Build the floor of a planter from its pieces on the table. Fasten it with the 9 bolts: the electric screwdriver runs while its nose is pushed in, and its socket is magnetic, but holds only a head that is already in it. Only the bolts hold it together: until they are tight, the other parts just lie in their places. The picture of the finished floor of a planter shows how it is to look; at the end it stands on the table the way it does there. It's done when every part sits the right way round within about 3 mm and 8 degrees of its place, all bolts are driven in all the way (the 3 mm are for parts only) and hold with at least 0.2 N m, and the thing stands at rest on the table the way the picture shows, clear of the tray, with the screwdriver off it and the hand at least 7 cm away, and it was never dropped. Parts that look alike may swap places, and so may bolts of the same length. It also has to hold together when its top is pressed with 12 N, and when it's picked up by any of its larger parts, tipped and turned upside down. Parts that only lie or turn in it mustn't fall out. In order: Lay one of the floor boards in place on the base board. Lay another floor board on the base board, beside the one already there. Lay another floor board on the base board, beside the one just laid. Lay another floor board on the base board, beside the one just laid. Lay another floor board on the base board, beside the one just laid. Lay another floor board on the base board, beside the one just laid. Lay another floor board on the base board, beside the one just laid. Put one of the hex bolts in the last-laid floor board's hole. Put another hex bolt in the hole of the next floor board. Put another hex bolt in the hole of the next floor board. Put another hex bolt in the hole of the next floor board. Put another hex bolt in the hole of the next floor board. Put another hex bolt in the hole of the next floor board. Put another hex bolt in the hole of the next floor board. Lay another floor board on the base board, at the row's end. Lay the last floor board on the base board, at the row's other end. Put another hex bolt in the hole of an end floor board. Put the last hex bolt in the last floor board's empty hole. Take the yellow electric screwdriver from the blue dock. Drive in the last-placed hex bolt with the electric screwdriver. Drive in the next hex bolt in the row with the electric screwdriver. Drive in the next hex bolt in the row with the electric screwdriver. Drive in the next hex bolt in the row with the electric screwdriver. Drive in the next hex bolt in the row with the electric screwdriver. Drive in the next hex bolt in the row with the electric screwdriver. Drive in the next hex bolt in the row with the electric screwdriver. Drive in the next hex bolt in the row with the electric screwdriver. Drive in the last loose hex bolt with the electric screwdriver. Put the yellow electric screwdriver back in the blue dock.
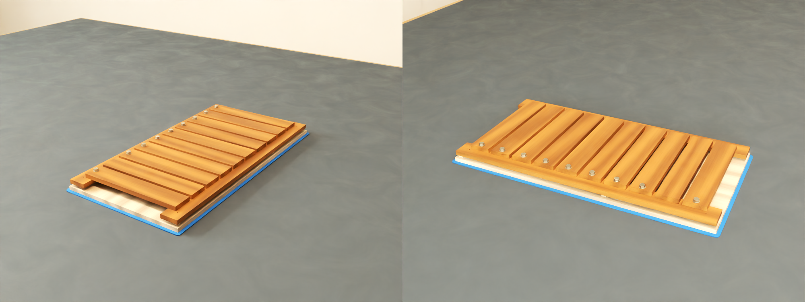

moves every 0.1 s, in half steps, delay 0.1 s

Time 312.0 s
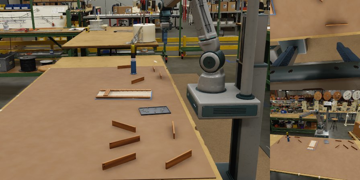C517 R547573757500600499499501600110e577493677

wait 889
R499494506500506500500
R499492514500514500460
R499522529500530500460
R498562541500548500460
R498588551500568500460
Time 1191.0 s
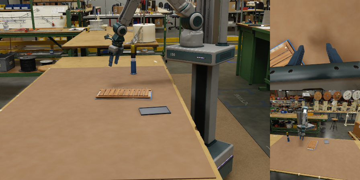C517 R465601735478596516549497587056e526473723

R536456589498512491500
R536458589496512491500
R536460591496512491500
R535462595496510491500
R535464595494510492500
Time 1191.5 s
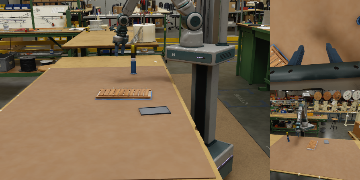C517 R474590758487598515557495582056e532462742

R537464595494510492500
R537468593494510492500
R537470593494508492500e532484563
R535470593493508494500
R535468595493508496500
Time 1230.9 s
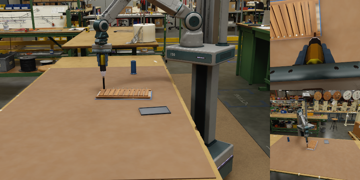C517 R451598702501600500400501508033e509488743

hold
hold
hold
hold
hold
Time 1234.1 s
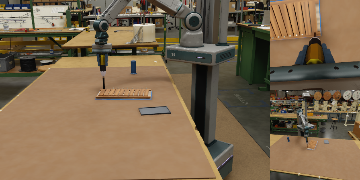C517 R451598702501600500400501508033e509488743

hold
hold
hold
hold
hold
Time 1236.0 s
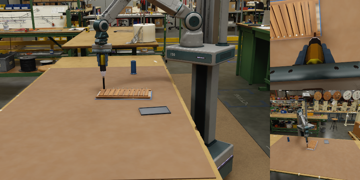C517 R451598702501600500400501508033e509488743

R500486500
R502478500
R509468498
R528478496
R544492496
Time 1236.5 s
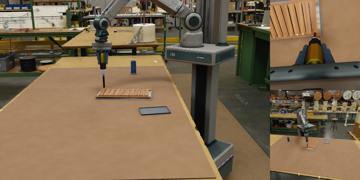C517 R452594702501600500400501508033e511485744

R555496495
R555496495
R542502496
R527508498
R513512499
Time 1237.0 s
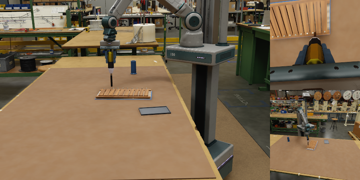C517 R464593701500600500400500508033e516478743

R504512501
R500510500
R500506500
R500508500
R500510502
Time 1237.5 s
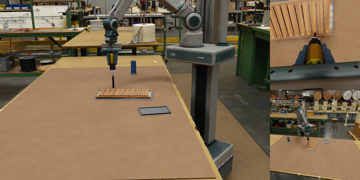C517 R465596701501600500400501508033e516478742

R500510502
R500510500
hold
R500508500
hold
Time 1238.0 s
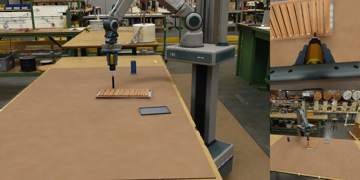C517 R465597701501600500400501508033e515479742

R500506502
hold
hold
R498508500
hold
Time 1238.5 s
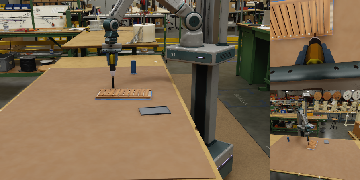C517 R465597701501600499400501508033e515479742

hold
hold
hold
R500508502
hold
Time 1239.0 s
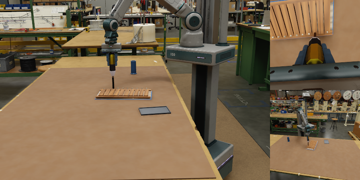C517 R465597701501600500400501508033e515479742

hold
hold
hold
hold
R498508500
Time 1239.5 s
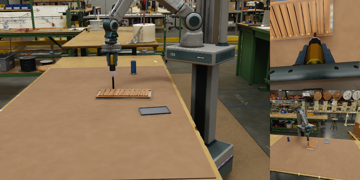C517 R465597701501600499400501508033e515479742

hold
R500508500
hold
hold
hold
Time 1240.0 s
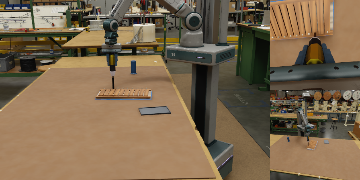C517 R465598701501600500400501508033e515479742

hold
hold
hold
hold
R500508500
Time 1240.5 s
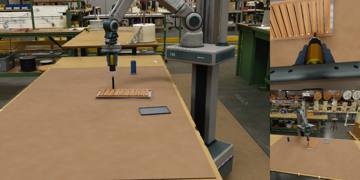C517 R465598701501600500400501508033e515479742

hold
hold
hold
R498506501
hold
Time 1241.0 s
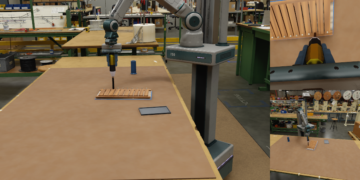C517 R465598701501600500400501508033e515480742

hold
hold
R498506500
hold
hold
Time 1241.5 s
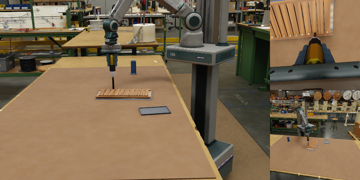C517 R465598701501600500400501508033e515480742

hold
R500506502
hold
hold
hold
hold
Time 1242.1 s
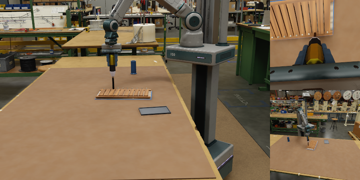C517 R465598701501600499400501508033e515480742

hold
hold
hold
hold
hold
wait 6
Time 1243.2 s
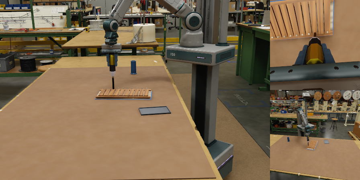C517 R465598701501600499400501508033e515480742

hold
hold
hold
hold
hold
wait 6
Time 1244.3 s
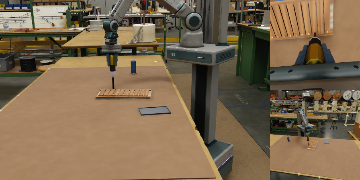C517 R465598701501600499400501508033e515480742

hold
hold
hold
hold
hold
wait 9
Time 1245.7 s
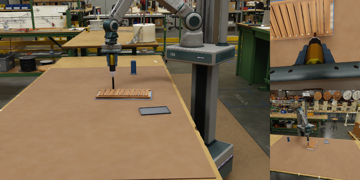C517 R465598701501600499400501508033e515480742

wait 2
R500502500
R500492500
R500484500
R500476500e508488510
R513470497
R534482496
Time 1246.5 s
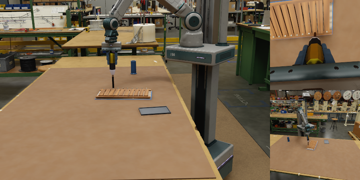C517 R465595701501600500400501508033e516478743

R539496493
R526506496
R513512499
R504514501
R502510500
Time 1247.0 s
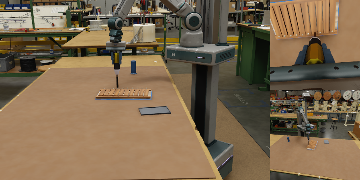C517 R472595700501600500400501508033e519475742

R501508502
R501510502
R501510502
R501512502
R501512502
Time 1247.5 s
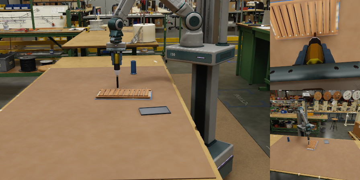C517 R472596700500600499400500508033e518475742

R501512502
hold
R501514502
hold
hold
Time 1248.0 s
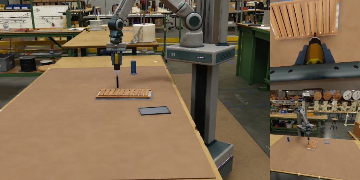C517 R472596700500600499400500508033e518475742

hold
hold
hold
R503516503
hold
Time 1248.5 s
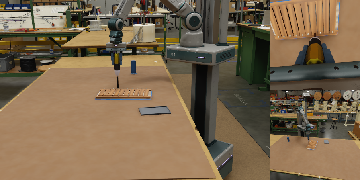C517 R472596700500600499400500508033e518475742

hold
hold
hold
hold
hold
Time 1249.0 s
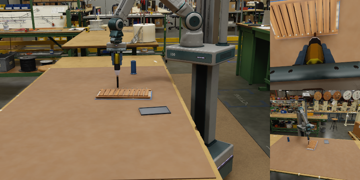C517 R472596700500600500400500508033e518475742

R502518500
hold
hold
hold
R500518500
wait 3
R500516502
hold
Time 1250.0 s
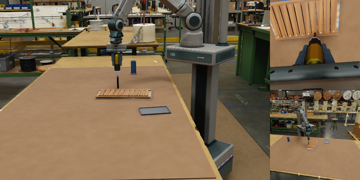C517 R473597700501600500400501508033e518476742

hold
hold
R500512502
hold
hold
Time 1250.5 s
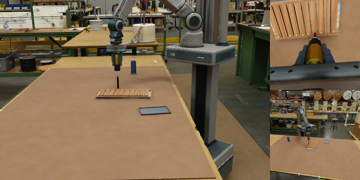C517 R472597700501600500400501508033e518476742

hold
hold
hold
hold
R500512500
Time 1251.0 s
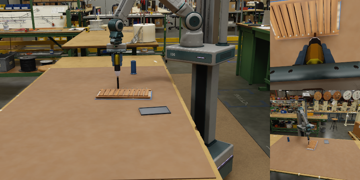C517 R473598700501600500400501508033e517476742

hold
hold
hold
hold
R498510501
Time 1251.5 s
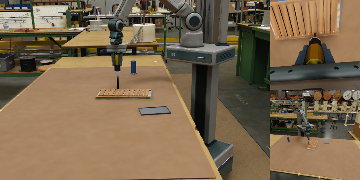C517 R473598700501600500400501508033e517476742

hold
hold
hold
hold
hold
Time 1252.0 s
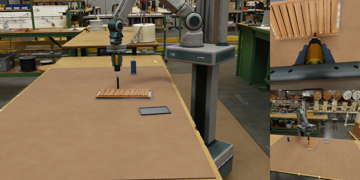C517 R472598700501600500400501508033e517477742

hold
hold
hold
hold
hold
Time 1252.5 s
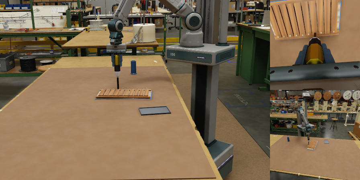C517 R472598700501600500400501508033e517477742

hold
hold
hold
hold
hold
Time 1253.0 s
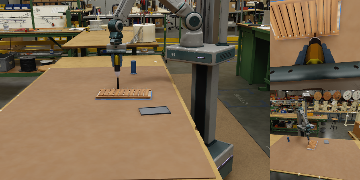C517 R472598700501600500400501508033e517477742

hold
hold
hold
R500508502
hold
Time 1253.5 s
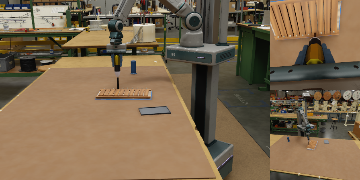C517 R472598700501600500400501508033e517477742

R498510501
hold
hold
hold
hold
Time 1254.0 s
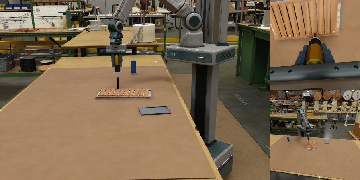C517 R472598700501600500400501508033e517477742

hold
hold
hold
hold
hold
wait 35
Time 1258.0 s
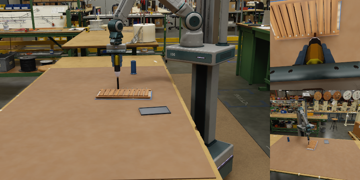C517 R472598700501600500400501508033e517477742

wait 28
R500506500
R500498500
R500490500
R498484501
R504478501
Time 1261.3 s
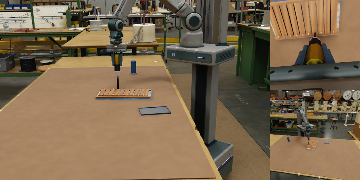C517 R473597700501600500400501508033e518476742

R521472499
R535482498
R536494496
R525504498
R513510499
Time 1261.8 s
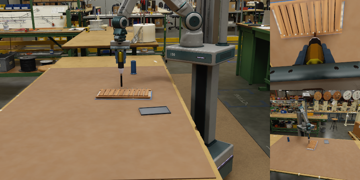C517 R478594700500600500400500508033e522471742

R506512499
R502512500
R500508500
R498508500
R498508500
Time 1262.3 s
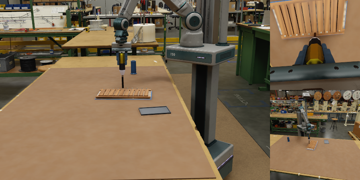C517 R480596700501600499400501508033e521472741

R498508500
R498508501
R500508500
R500508502
hold
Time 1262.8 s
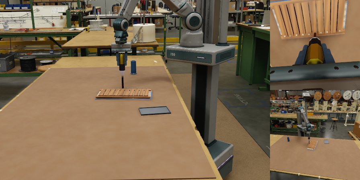C517 R480597699501600500400501509033e521473741

hold
R500508500
hold
hold
hold
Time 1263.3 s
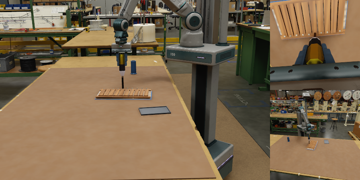C517 R480597699501600500400501509033e521473741

R498506501
hold
hold
hold
R500508500
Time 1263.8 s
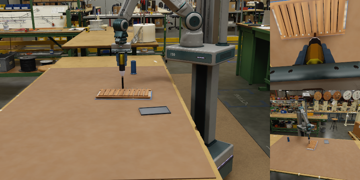C517 R480597700501600500400501508033e521473741

hold
hold
hold
hold
hold
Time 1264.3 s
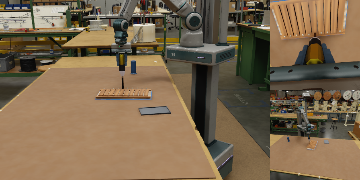C517 R480598699501600500400501508033e521473741

hold
R500506502
hold
hold
hold
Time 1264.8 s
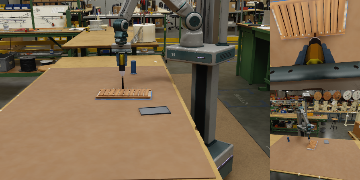C517 R480598700501600499400501508033e521473741

R498508501
hold
hold
R500506500
hold
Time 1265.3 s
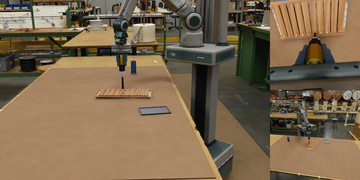C517 R480598700501600499400501508033e520473741

hold
hold
R500508500
hold
hold
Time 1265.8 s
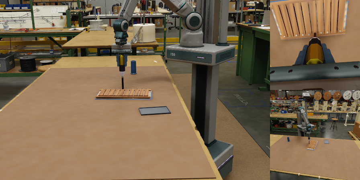C517 R480598699501600500400501509033e520473740

hold
hold
hold
hold
R500506502
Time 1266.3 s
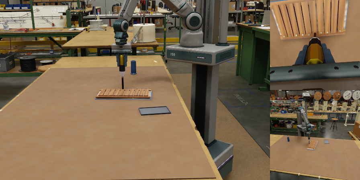C517 R480598699501600500400501508033e520473740

hold
hold
hold
hold
hold
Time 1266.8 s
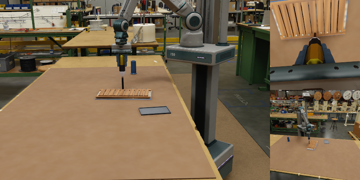C517 R480598700501600500400501508033e520473740

hold
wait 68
R500498500
R500490500
R500482500
R504476501
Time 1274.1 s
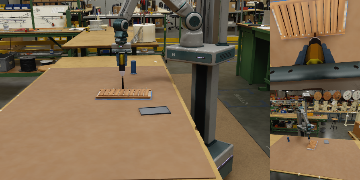C517 R480597700501600500400501508033e521473741

R521474499
R537486499
R535500498
R523508499
R510510500
